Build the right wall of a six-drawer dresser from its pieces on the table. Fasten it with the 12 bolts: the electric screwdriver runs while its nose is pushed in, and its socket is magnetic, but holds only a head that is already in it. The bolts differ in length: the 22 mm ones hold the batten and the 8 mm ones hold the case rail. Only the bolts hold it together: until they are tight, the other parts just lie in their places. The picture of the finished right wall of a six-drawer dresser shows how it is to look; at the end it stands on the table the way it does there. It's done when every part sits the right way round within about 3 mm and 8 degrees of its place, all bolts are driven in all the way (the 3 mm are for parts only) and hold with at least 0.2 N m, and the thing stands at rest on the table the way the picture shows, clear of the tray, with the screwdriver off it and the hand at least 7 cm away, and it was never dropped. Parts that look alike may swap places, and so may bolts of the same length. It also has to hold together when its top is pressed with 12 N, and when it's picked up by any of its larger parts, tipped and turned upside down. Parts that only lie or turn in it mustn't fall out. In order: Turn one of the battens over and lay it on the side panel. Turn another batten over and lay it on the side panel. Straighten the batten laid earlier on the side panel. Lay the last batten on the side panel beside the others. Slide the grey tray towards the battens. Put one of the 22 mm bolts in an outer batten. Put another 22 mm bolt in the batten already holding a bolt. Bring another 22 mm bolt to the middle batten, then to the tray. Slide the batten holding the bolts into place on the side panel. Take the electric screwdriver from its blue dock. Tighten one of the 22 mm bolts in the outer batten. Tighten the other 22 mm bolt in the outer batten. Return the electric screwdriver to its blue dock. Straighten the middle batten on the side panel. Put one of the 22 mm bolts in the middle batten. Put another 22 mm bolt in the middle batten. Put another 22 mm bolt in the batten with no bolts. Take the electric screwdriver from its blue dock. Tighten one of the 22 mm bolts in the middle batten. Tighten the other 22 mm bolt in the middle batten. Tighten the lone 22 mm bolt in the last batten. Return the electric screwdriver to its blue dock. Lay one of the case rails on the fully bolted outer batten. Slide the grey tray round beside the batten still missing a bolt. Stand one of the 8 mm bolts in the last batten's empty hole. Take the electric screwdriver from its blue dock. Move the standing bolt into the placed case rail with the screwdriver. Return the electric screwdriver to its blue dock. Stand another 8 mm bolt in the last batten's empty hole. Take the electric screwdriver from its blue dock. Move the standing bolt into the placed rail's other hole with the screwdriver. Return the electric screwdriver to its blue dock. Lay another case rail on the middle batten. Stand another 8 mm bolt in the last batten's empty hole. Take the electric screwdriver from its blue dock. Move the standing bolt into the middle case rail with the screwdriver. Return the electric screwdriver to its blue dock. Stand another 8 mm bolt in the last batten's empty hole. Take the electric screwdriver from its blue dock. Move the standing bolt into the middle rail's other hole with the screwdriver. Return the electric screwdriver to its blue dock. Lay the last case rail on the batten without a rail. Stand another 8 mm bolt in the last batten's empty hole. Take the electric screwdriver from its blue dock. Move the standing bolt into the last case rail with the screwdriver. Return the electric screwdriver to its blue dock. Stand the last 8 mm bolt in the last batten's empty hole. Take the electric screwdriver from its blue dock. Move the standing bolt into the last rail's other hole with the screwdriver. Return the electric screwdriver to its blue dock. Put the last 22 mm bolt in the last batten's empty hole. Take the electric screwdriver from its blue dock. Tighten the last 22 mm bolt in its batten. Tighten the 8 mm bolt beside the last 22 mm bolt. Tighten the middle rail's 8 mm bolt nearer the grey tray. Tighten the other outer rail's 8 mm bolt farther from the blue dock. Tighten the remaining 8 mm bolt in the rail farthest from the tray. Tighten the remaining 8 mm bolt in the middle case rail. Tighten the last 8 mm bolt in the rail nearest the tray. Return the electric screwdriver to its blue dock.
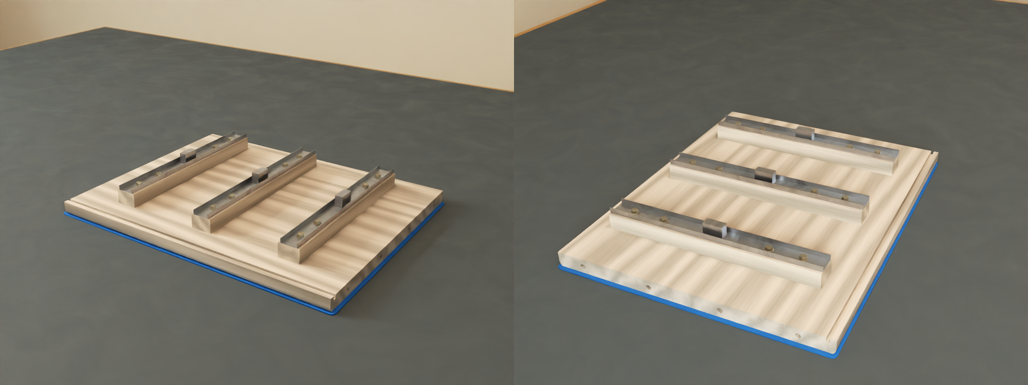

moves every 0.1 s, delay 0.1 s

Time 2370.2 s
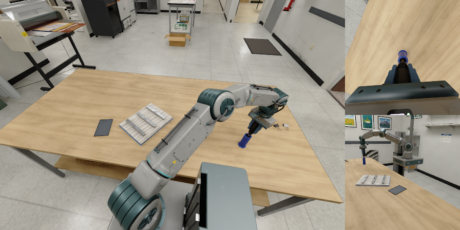C546 R610658369497600499451500587029e534577335 E420547

hold
hold
hold
hold
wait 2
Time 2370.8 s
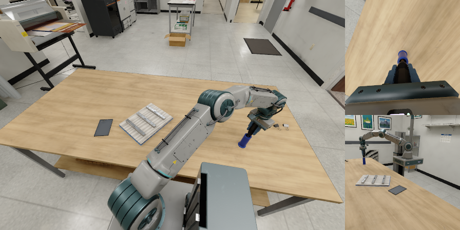C546 R610659369497600499451500587029e534577335 E420547

R500499500
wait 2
R500500500
R500502500
R499504500
R499504499
R499504500
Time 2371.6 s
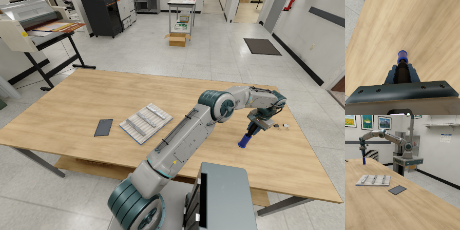C546 R610661369497600499451500587029e534578335 E420547

R500504500
R500504500
R500503500
R500503500
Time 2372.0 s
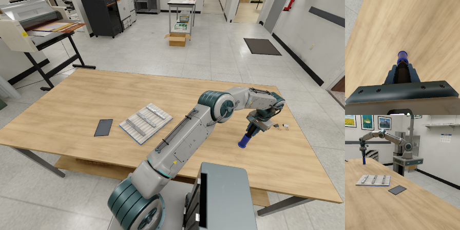C546 R610662369497600499451500587029e534579335 E420547

R500504500
R500503499
hold
hold
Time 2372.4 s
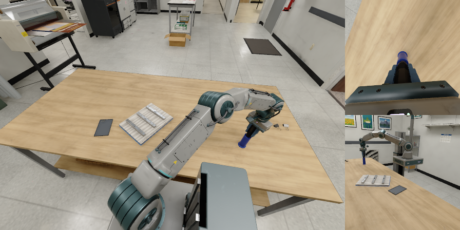C546 R610664369497600498451500587029e535579336 E420547

hold
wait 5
R501501500500500500533
hold
R500501500
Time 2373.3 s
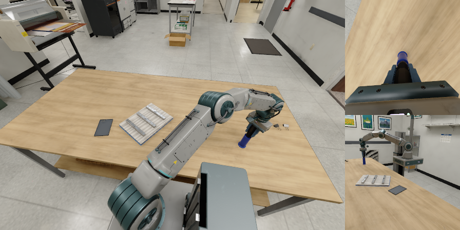C546 R610664369497600499451500587060e535580335 E420547

hold
hold
hold
hold
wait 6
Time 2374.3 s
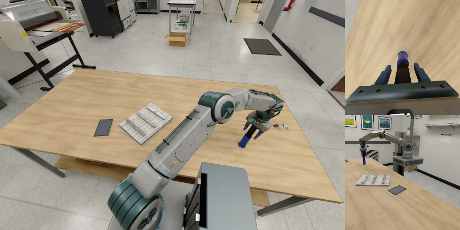C546 R610664369497600499451500587062e535580335 E420547

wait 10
R500499500
R499494500
R499488499
R500477499
R500468499
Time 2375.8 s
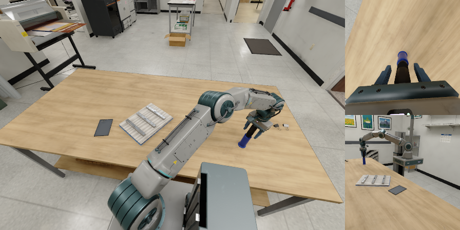C546 R610661369497600499451500587062e534577335 E420547

R500460500
R498458500500499500500
R494461502500498500500
R487468504500495500500
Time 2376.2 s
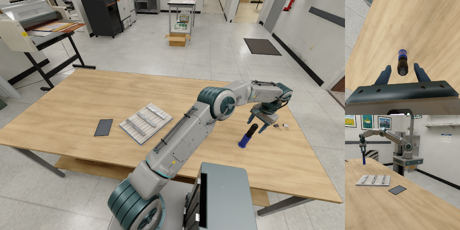C546 R610648369497600499451500587062e533572333 E420547

R474481507501491500500
R463492509501488500500
R453501511502485500500
R447506511502483500460
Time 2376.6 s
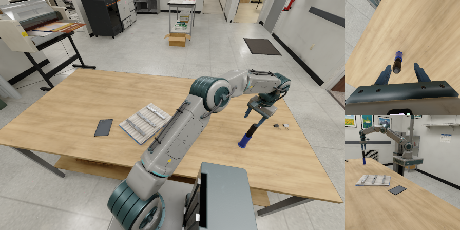C546 R598639372498600500440499580062e521559333 E420547

R444509511501482500500
R444509511501482500500
R446509512501482500500
R447508511502482500500
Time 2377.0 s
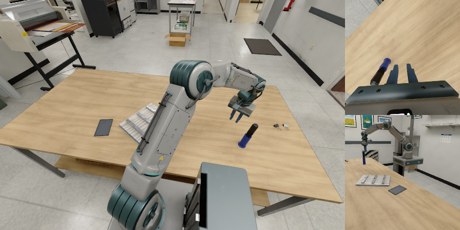C546 R578642376498600501424497564022e510550332 E420547

R446508511502481500500
R446509511502481500500
R445509512501482500500
R445509512501482500500
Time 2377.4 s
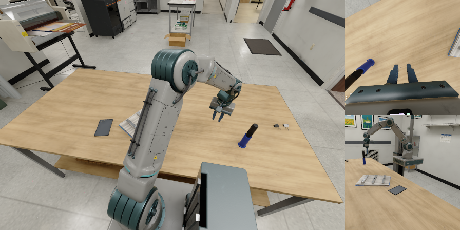C546 R557645380497600504409496542022e499543330 E420547

R445509511502482499500
R446509511502482499500
R446508511502482499500
R446509512502482499500
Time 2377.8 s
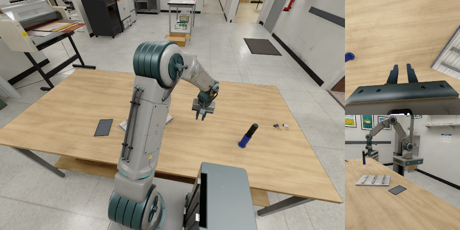C546 R531650385497600506401497515022e488537327 E420547

R446509513502482499500
R445509513501482499500
R444508513501482499500
R445508513502482499500
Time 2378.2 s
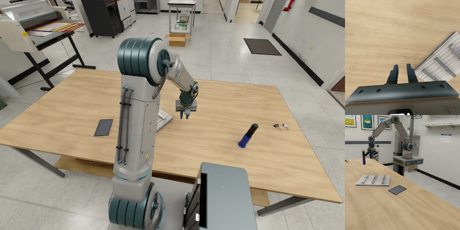C546 R509653390498600507401498489022e480536327 E420547

R446508512502482499500
R446509512502482499500
R446510511502482498500
R445510511502482498500
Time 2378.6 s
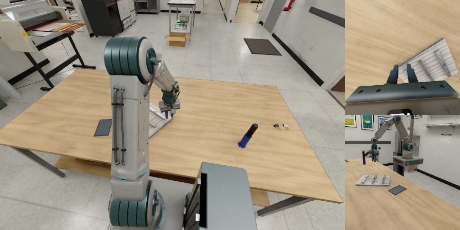C546 R487657395497600509407501464022e472537329 E420547

R445510510502482498500
R445510511502482498500
R445509511502482498500
R445508511502481498500
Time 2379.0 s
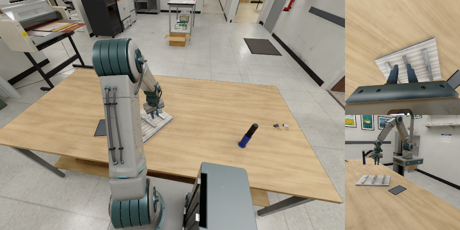C546 R465661399498599511419505442022e463540332 E420547

R446508511502482498500
R446510511502482498500
R445511512502482498500
R446511511502482498500
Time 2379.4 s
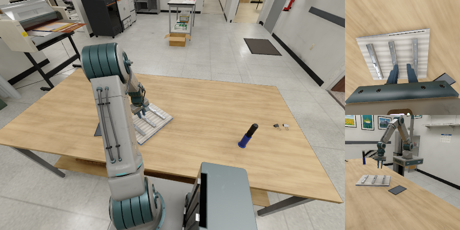C546 R443665403498599513437509423022e453544335 E420547

R446510511502482498500
R446509511502482497500
R445509512502482497500
R445509512503482497500
